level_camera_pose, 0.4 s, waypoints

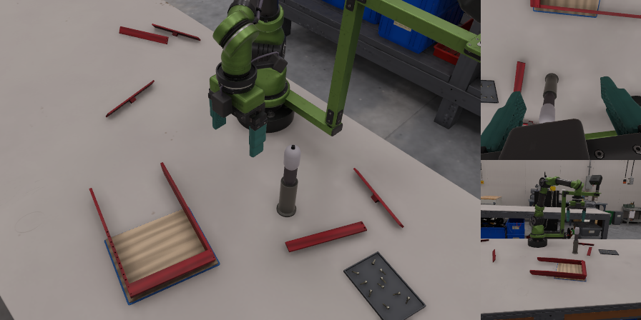R -8 625 653, 0 100 0, -68 0 73, 94. Camera 910, 0 73 68, 100 0 0
R498656413500600500432500573094

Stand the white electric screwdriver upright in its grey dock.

R516666414497600502416496555081
